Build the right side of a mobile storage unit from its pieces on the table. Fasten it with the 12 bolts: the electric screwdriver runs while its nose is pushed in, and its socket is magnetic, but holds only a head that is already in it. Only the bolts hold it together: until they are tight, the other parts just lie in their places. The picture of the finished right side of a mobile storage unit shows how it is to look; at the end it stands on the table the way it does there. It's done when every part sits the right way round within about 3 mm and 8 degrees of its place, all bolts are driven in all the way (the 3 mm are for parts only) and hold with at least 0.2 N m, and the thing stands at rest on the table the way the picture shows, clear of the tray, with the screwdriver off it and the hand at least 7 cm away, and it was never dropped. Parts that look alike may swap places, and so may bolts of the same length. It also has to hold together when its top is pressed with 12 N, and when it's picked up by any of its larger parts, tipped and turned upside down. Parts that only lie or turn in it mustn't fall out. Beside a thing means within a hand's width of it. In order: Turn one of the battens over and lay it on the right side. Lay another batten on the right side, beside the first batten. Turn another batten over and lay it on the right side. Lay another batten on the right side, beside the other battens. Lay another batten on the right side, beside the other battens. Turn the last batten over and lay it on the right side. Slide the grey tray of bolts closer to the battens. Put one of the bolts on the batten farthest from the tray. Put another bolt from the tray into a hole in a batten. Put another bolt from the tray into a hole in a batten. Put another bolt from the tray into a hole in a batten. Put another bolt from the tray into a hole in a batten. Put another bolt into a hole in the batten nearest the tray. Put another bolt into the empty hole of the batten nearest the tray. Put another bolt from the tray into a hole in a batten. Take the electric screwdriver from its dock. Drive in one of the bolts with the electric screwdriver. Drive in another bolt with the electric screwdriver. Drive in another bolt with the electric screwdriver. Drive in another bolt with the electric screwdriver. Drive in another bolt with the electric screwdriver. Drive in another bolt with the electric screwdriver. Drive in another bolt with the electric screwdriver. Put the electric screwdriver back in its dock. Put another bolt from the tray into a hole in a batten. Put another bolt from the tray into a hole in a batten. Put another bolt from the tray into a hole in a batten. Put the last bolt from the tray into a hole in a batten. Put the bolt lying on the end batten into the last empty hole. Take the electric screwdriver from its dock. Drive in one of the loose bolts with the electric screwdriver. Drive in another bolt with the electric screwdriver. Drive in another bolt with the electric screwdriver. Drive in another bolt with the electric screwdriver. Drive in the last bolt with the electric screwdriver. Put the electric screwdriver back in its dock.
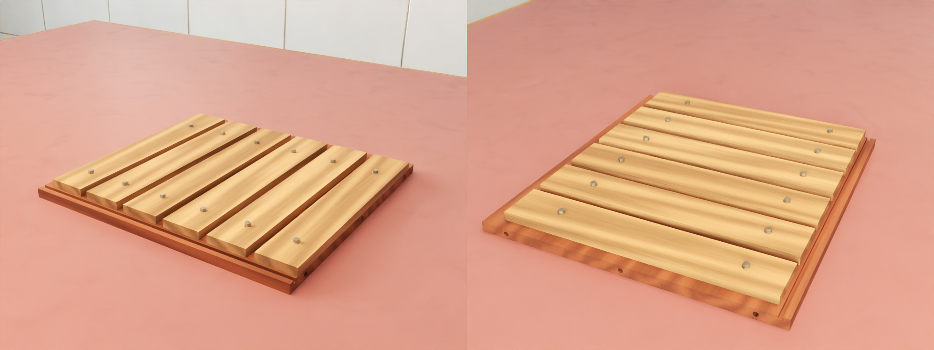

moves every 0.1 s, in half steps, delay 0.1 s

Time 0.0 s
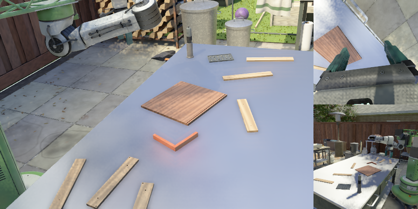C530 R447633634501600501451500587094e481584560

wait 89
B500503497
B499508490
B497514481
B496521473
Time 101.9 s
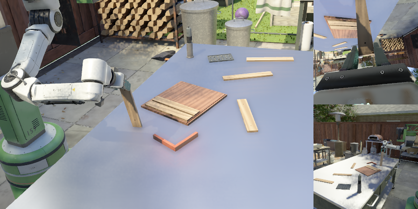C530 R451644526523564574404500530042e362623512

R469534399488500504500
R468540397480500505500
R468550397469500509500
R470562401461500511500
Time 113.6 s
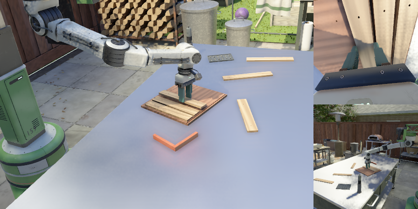C530 R513698587493600494433491427042e447618553

R500506500
hold
hold
hold
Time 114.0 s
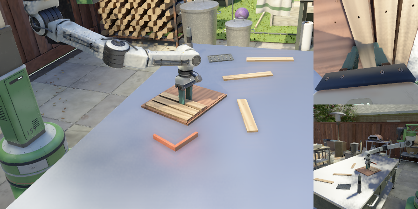C530 R513699587493600494433491427042e447618553

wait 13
R500498500
R500498500500500500514
R500498500500500500509
hold
hold
hold
hold
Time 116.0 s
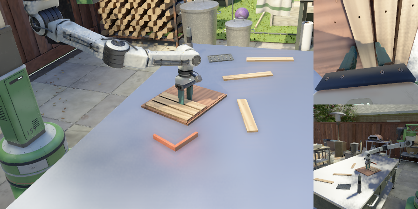C530 R513699586493600494432491427051e447618553

R500496500
R500488500
R498486501
hold
hold
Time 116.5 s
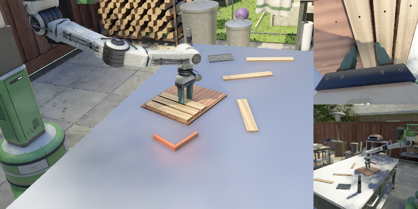C530 R513697587493600494433491427051e447617552

hold
hold
R500498500
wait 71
R500492500
R500482500
R499472498
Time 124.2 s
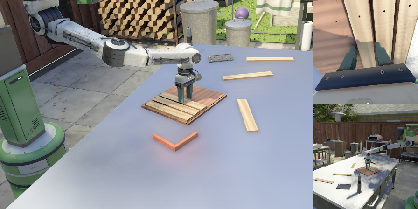C530 R513697587493600494433491427051e447617552

R500468500e499492494
R500470500
R500478500
R500486500
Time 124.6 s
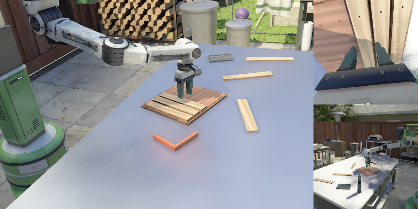C530 R513691587493600494433491427051e447615550

hold
hold
hold
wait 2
B501505500
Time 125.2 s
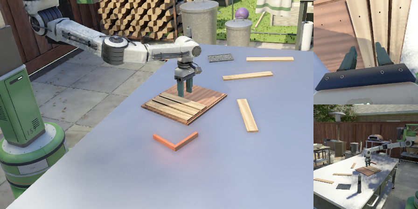C530 R513689586493600494432491427051e447614550

B504512500
B507519500
B509526500
B511533500
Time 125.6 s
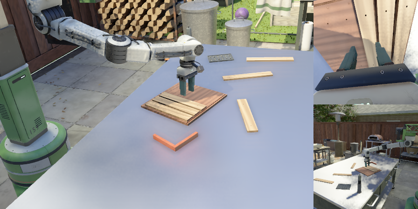C530 R517689590493600494433491427051e451614554

B513540500
B516546500
B518551500
B519556500
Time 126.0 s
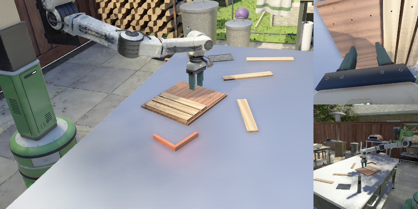C530 R530689603493600494433491427051e464614566

B520560500
B521563500
B522565500
B523567500
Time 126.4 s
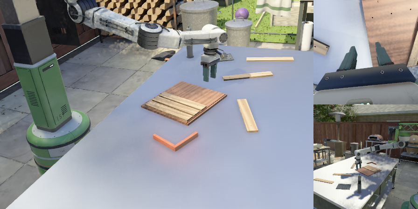C530 R550689622493600494433491427051e483614586

B523567500
B522566500
B522564501
B521562501
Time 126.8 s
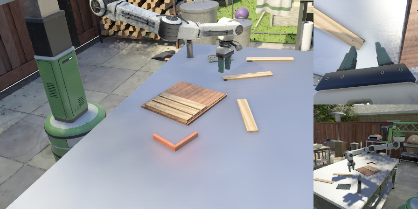C530 R572689643493600494433491427051e505614607

B520558500
B518554500
B516549500
B515543500
